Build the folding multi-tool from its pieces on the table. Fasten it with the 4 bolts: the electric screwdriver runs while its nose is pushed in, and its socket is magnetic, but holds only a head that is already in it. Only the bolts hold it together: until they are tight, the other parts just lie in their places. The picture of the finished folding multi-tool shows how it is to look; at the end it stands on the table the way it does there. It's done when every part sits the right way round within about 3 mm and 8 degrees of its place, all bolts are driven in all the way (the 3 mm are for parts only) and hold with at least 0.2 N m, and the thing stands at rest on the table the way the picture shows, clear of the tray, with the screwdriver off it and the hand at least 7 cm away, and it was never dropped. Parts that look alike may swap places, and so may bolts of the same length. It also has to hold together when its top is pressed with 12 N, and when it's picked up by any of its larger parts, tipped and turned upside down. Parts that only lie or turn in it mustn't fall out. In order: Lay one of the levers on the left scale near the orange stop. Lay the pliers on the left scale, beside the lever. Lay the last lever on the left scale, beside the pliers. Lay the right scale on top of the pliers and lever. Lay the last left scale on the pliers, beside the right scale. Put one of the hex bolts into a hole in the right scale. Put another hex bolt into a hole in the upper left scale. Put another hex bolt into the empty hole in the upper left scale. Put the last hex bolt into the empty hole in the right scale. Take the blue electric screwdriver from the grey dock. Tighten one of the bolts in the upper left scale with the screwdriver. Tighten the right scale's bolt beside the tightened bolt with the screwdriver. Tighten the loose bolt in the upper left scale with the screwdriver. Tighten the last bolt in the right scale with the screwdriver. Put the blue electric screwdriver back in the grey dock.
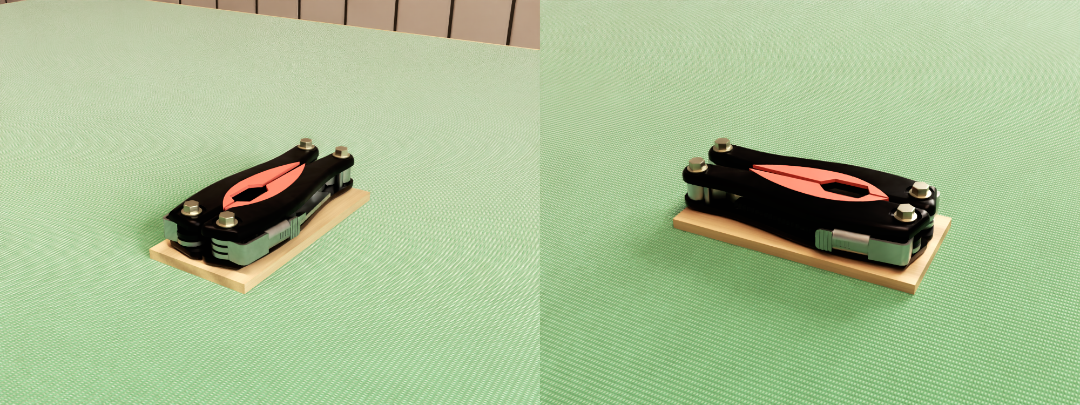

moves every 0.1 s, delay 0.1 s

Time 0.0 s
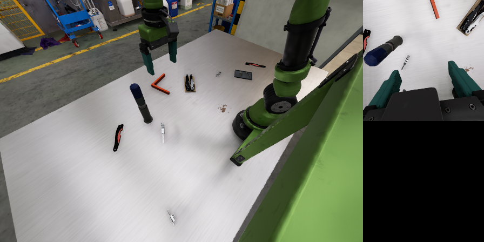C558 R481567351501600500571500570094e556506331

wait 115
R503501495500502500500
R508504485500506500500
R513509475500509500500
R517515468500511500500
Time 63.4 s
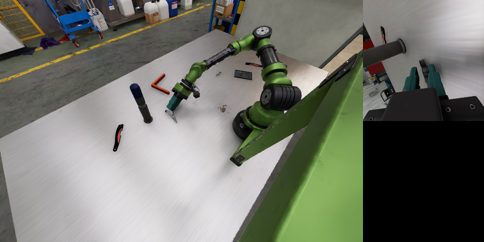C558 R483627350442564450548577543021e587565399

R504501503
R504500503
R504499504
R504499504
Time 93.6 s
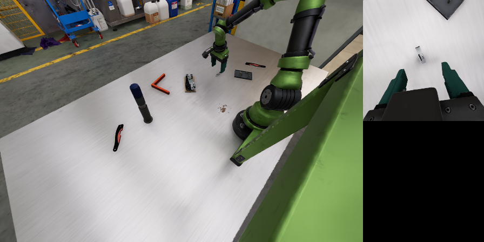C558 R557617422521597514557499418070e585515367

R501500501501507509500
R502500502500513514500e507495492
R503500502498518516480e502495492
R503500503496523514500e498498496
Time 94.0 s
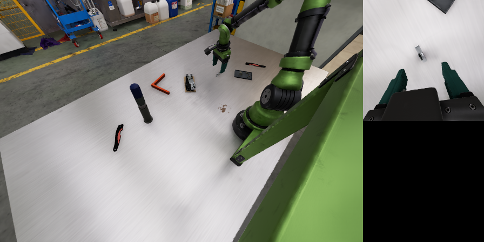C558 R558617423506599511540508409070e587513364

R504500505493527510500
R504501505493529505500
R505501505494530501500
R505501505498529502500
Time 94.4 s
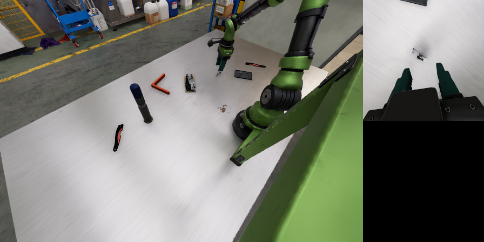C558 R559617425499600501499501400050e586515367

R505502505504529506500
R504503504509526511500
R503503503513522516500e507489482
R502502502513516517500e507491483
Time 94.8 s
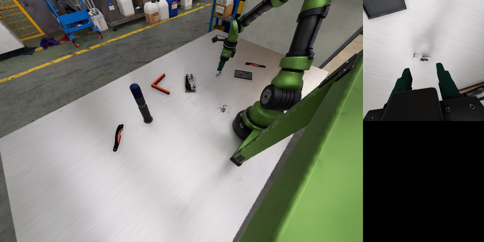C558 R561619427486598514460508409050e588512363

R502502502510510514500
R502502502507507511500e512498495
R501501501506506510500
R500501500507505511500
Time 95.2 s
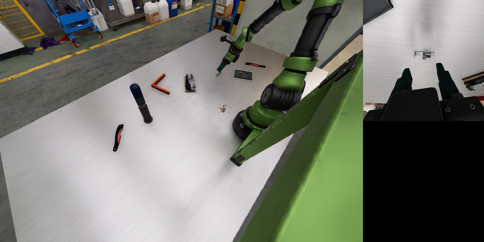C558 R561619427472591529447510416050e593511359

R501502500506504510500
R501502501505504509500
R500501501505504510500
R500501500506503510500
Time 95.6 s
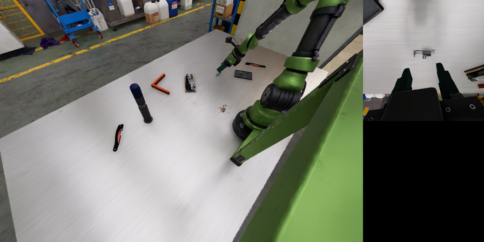C558 R562620427462585537441509420050e594510359

R500501501506503510500
R500502501507504512500
R500503501509505517500
R501503502510505518500e505512519
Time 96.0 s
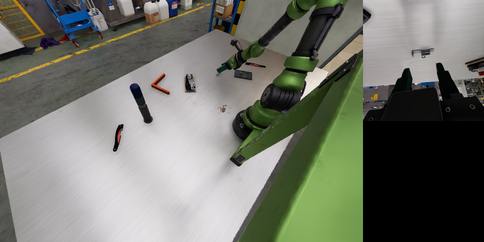C558 R562621427451573547435505424050e595512360

R501504502508504515500e503513520
R500503501505502509500
R500501501503500504500
R500500500501500501500
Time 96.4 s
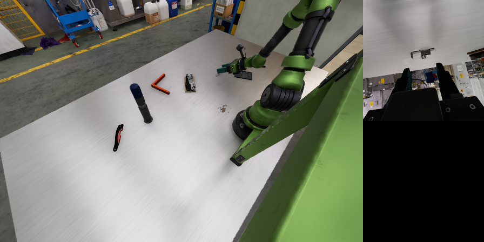C558 R562622428441557557431500428050e598517368

hold
hold
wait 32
R500501500
R500504500e496503505
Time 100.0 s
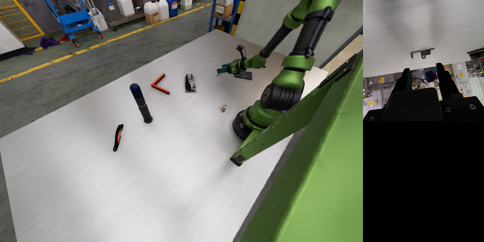C558 R562622428441557557431500428050e598517368

R501508500500499501500
R501511500e496508511
R501512500500500500500
R500511500e495507510
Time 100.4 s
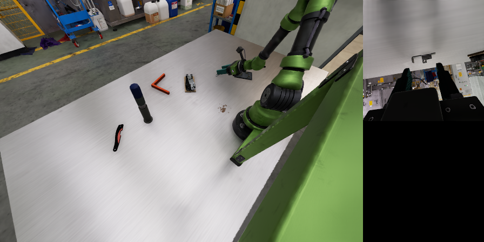C558 R562626428440557556432500427050e596520372

R500509500
R500506500e494505507
R500504500
R500502500
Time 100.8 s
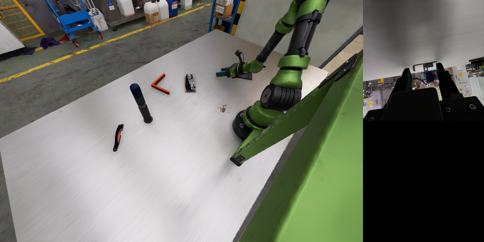C558 R562629428440557556431500427050e595522375

hold
R500500500
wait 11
R500500500500500500497
hold
hold
hold
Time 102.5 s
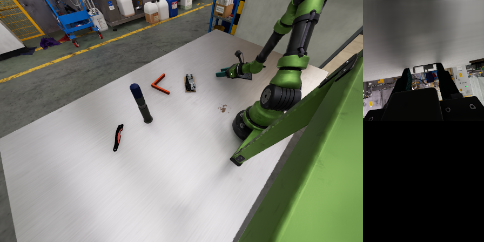C558 R562630428440557556431500427050e594522375

hold
R500500500500500500497
hold
R500500500500500500497
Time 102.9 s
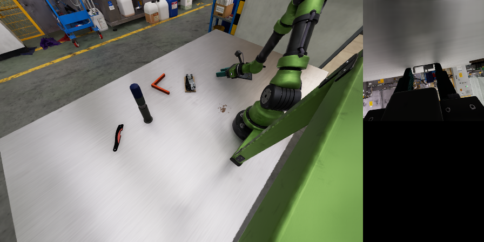C558 R562630428440557556431500427044e594522375

hold
R500500500500500500497
hold
R500500500500500500497
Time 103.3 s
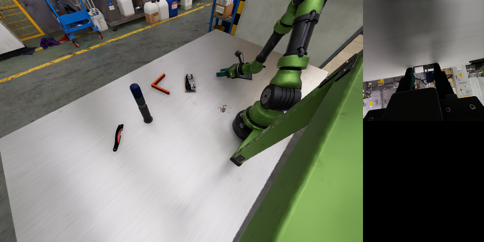C558 R562630428440557556431500427038e594522375

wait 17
R499497500501498498500e494497498
R497492499503495495500
R493487497506491491500
R489488495509486487500
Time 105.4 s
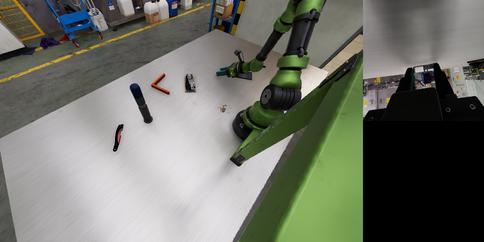C558 R561627428440558555435506424038e592520374

R486489495511481483500
R483490494512479482500
R481491493513478482500
R480493491513477482500
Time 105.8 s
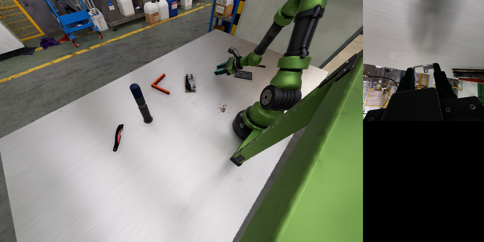C558 R554622425441565548468536412038e585514366

R480493491512477483500
R479494491512476483500
R479495492512475484500
R478495492512475485500
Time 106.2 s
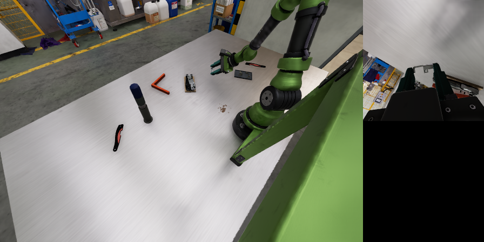C558 R545620421443572539511555417038e581511360

R478496491512475486500
R478497490512474487500
R479498490511474487500
R478498491511473488500
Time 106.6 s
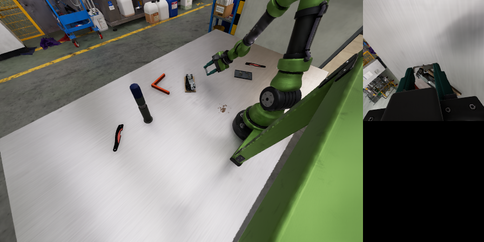C558 R536618417444577531552561440038e577509357

R478498491511473489500
R478499491511473489500
R478500491511472490500
R477500491511472491500
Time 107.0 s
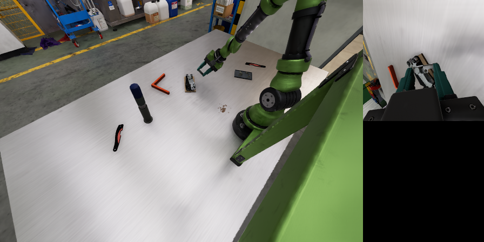C558 R526618413447582521579557478038e574509356

R477500491511472492500
R477500492510471492500
R477501491510471493500
R478502491510471494500
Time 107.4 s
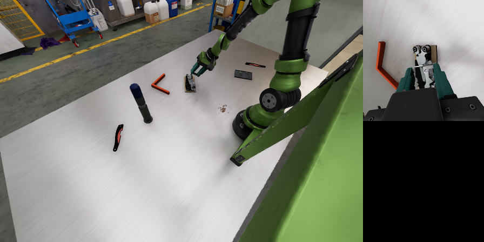C558 R516618409449585512585547523038e570510357

R478502491510471495500
R478501491509471495500
R479501491509470496500
R479502491509470497500
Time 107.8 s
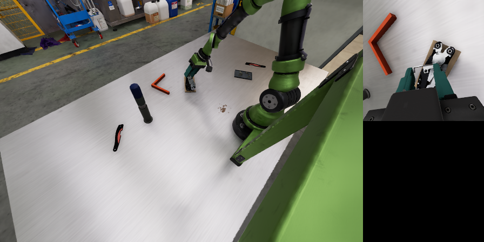C558 R508619406452588504572537559038e566512359

R479503490509470498500
R479503491509470499500
R480504492508470500500
R479506492508470500500
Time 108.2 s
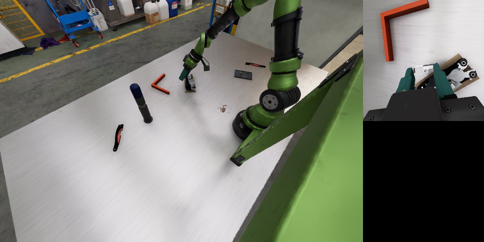C558 R498620402455589493533524591038e562516364

R479506492508470501500
R480506492507469502500
R483507493507469503500
R483508493507470504500
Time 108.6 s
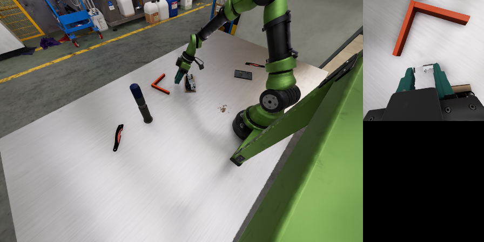C558 R489623399459589483488513598038e559522370

R485508494507471504500
R488509495506473505500
R491510496505478505500
R494510498504484503500
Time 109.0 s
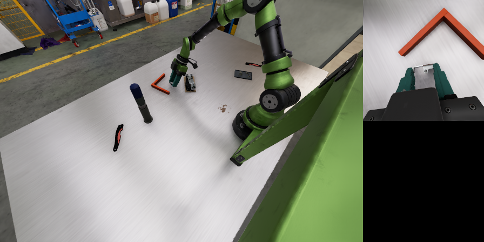C558 R484627396461589475450502587038e557528376

R496509499502490502500
R498507499
R500505501
R500503501500500500500
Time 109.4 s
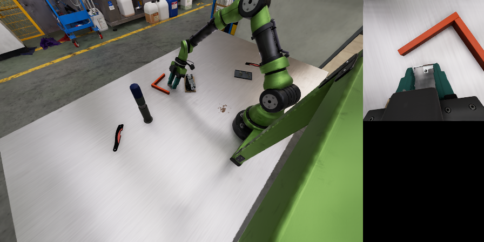C558 R483630396462588473442500582038e556531378

R500502501500500500512
hold
hold
hold
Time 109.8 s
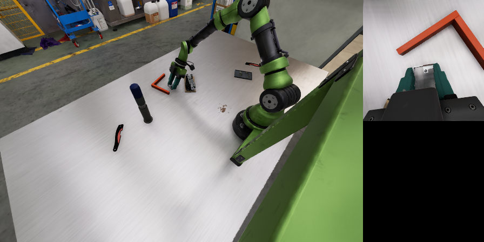C558 R483631396462588473442500582041e556532378

hold
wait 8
R500499499501500499508
R498493499503499496500
R496487498506498492500
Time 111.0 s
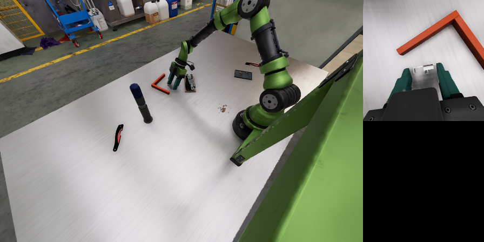C558 R483630396462589473442500582050e555531378

R494488496510498487500
R493492495513497484500
R492494496513497483500
R493497497512498484500
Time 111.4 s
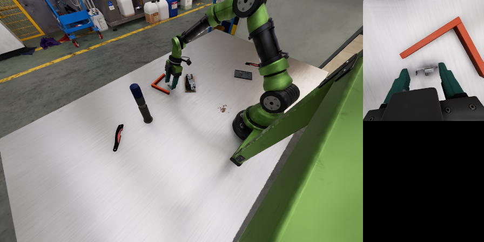C558 R480626395482598487439499579058e543527365

R494499498510498487500
R496500499507498490500
R499500500504499494500
hold
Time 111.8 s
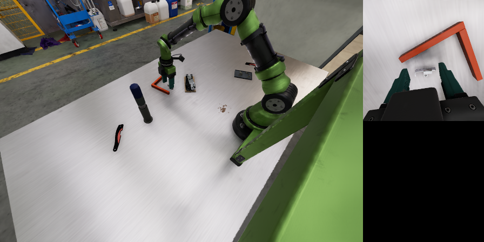C558 R478625394499600499437500578058e537529360

R500500500
hold
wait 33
R500501500
R499504501500500501500
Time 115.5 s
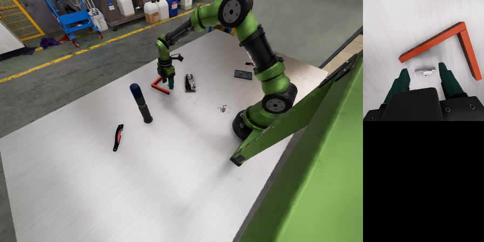C558 R478625394501600500437500577058e536529359

R498508501
R500510501
R500511500
R500510500
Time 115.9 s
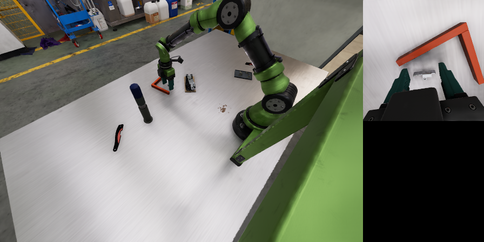C558 R478629394500600500437500577058e535531360

R500508500
R500506500
R500504500
hold
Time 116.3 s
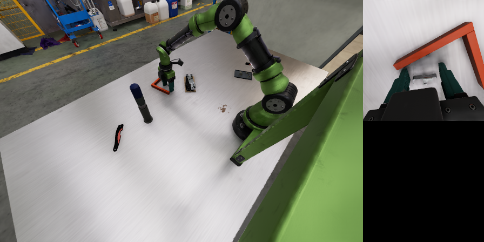C558 R478632394500600500437500577058e534532361

hold
R500500500
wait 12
R500500500500500500460
R500500500500500500460
R500500500500500500460
hold
R500500500500500500460
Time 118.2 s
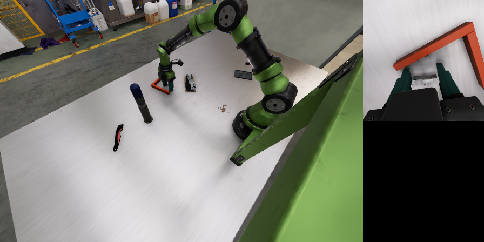C558 R478632394500600500437500577048e534532361

R500500500500500500490
R500500500500500500490
R500500500500500500490
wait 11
R503494499500502500500
R508485499500505500500
R518480499500511500500
R532481498500519499500
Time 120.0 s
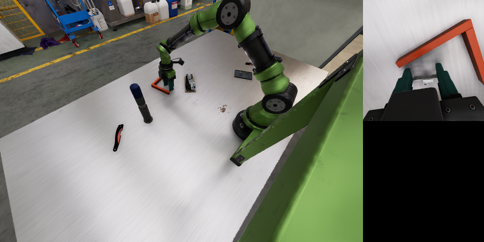C558 R480628394500600500441499581047e538527359

R540487498499523499500
R541495499499524499500
R535500500500521499500
R525502500500516500500
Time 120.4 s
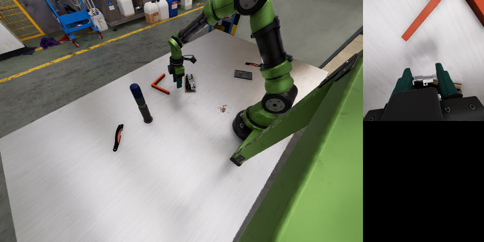C558 R494624393500600500467500594047e544520355

R515503499500511500500
hold
R501500500
hold
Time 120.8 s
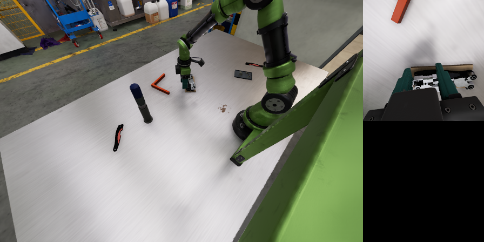C558 R502624393500600500483500599047e547517354

hold
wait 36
R500501500500500498500
R499503500500501492500
R498505499501501489500
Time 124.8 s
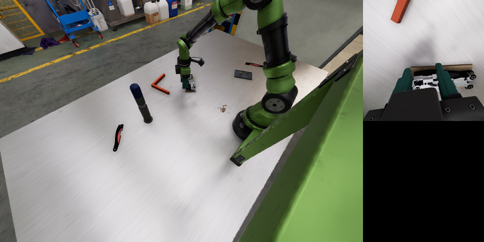C558 R502625393503600500483500599047e545519354

R499505499501500492500
R500504500
R501502501
R501501500
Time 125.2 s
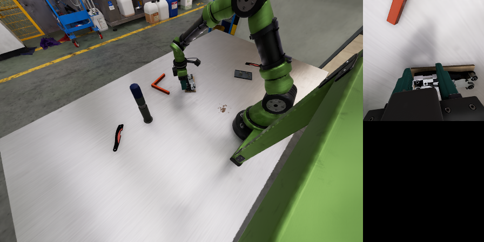C558 R501626393513599501484501599047e542521354

R502501500
hold
R502500500500500502500
R502500500500500505500
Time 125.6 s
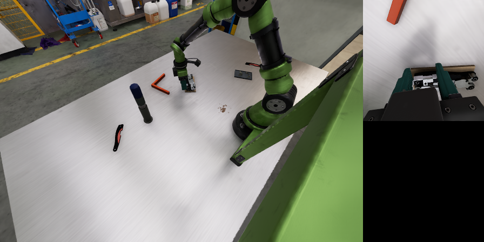C558 R501626393512599501484501599047e542520354

R501500500500500508500
R500500500500500508500
hold
R500499500
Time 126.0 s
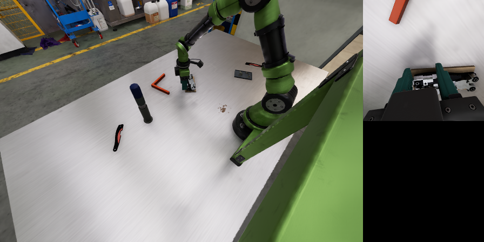C558 R502626393501600501484499599047e546518354

hold
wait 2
R500501500
R500502500
R500504500499500501500
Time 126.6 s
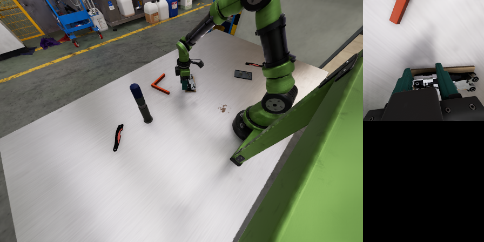C558 R502627393501600501484499599047e546518354

R500504500
R500504500500500500500
R500504500
R500503500
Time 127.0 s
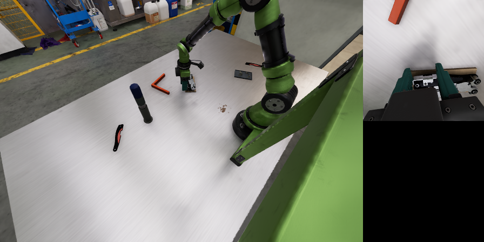C558 R502628393501600500484500599047e546519355

R500502500
R500502500
hold
hold
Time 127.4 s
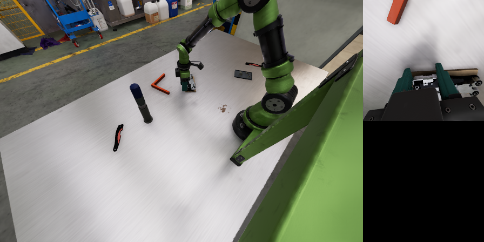C558 R502629393501600500484500599047e545519355

hold
hold
hold
R500500500500500500515
R500500500500500500506
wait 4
R500499500
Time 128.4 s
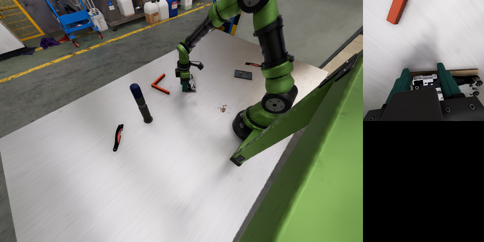C558 R502629393501600500484500599053e545519355

R500497500
R501493500
R500485500
R500480500e505492490
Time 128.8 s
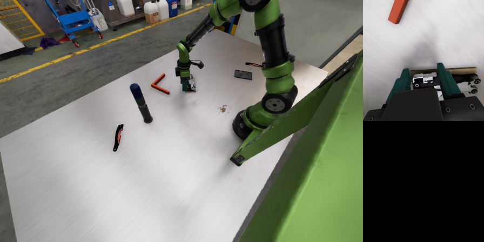C558 R502626393501600500484500599053e547518354

R499486500
hold
hold
R500500500
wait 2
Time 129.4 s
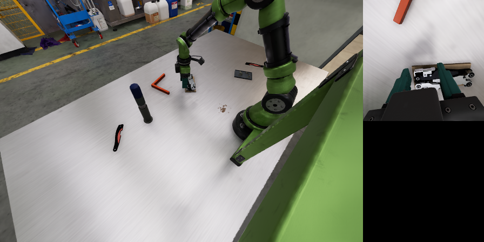C558 R502622393501600500484500599053e547516352

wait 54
R500498500500500500517
R501488499
R500475499
R498464498500501500500
